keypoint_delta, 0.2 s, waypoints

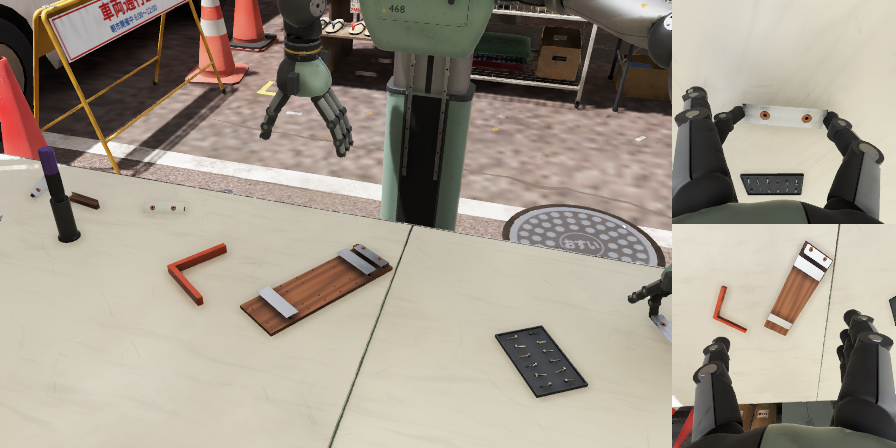R -52 489 1008, 0 100 0, 95 0 -30, 126, tips 0 -75 145, 23 74 147, 0 74 147, -23 74 147. L 596 762 813, -1 100 0, 17 0 -99, 91, tips 0 56 145, 23 -89 140, 0 -53 147, -23 -89 140. Base. Camera 808, 0 56 83, 100 -1 0

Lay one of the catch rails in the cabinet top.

R500500500 L500498499497499515502499486t500489501i500499500m500518500r500499500 B500500500
